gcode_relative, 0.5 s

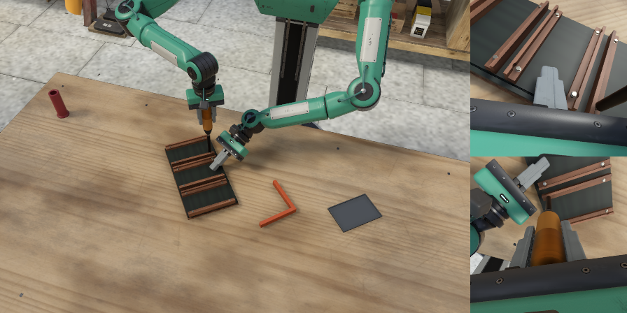R 557 -167 195, 1 2 -100, 51 -86 -1, 33. L 615 -129 30, 73 -46 -51, -54 -84 0, 0. Base. Camera 1411 192 1122, -61 -19 -77, -30 95 0

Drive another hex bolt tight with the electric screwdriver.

T1 G91 G1 X-0.8 Y-0.3 Z-6.2 A0.0 B0.0 C0.0 S23.0
T2 G91 G1 X0.0 Y0.0 Z0.0 A0.0 B0.0 C0.0 S3.1
